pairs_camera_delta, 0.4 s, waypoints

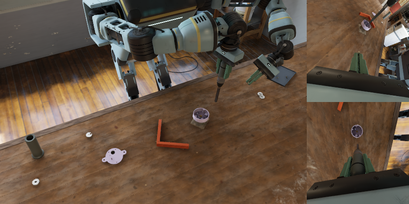R 270 -114 1102, 0 70 72, -59 -58 56, 31. L 442 -94 1300, -73 67 13, -66 -74 13, 2. Base. Camera 1727, 1 -70 -72

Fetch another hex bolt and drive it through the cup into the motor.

R: position x=+0 y=-1 z=-1 grip=-31 | L: position x=-83 y=+60 z=-33 rotation rx=-25.4 ry=-1.5 rz=+12.5 grip=+2
